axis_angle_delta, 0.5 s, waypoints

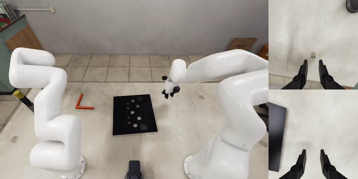R 494 -245 96, 0 0 -100, 39 -92 0, 36. L 578 629 68, 0 0 -100, -22 98 0, 29. Camera -82 0 806, 66 0 -75, 0 -100 0

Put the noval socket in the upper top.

right position: 3.5 -18.9 0.5; rotation: -0.02 0.01 1.00 13.7; gripper: 4.0
left rotation: -0.51 -0.28 -0.81 0.1
